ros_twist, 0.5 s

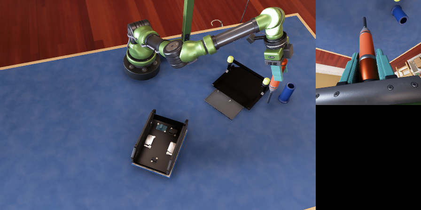R 401 405 283, 30 30 -91, -69 72 1, 34. Camera 962 -178 1086, -55 15 -82, 26 97 0

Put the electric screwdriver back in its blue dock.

twist: {linear: {x: -0.086, y: 0.202, z: -0.006}, angular: {x: 0.02, y: -0.02, z: 0.36}}
gripper: {position: 0.025}
